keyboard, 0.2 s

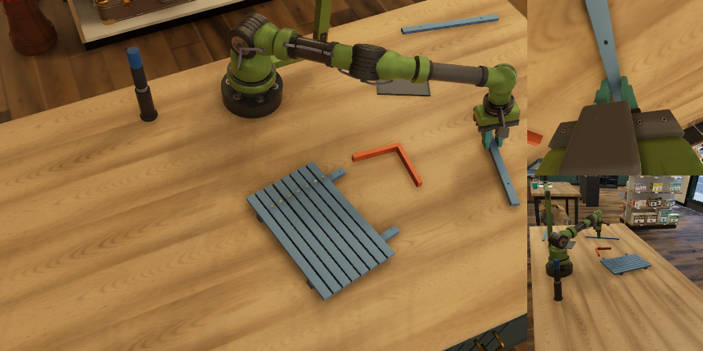R 581 1146 910, 20 98 -6, 98 -19 8, 22. Camera 1171, 0 82 57, 100 1 0

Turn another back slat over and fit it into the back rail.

> a3 r20 s2 x3
